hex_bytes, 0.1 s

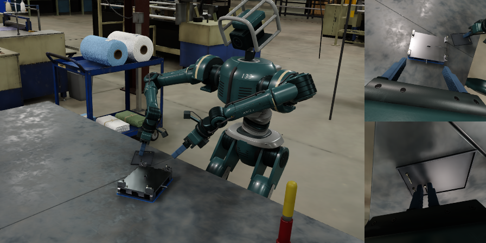R -172 798 1727, -26 97 0, -2 0 -100, 12. L 14 608 1350, -61 74 27, 40 0 92, 90. Base. Camera 816, 1 34 94, 100 -3 0

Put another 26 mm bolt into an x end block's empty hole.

8037FF80C800800800E3E8008008008008008002E9800800800
